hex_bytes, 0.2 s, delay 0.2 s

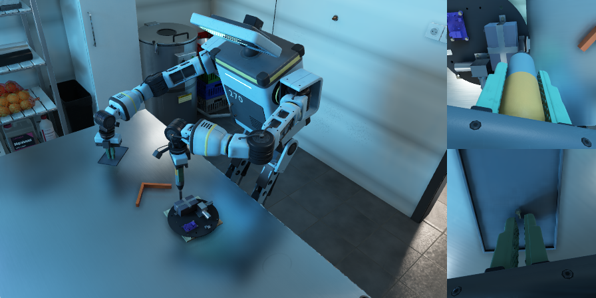R -487 1092 1366, 1 100 0, 100 -1 -2, 9. L -127 943 1074, 3 100 -5, -34 5 94, 34. Base. Camera 1113, 3 60 80, 100 -5 0

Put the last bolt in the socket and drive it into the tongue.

7FC800814800800800EA0800800800800800800FFF800800800
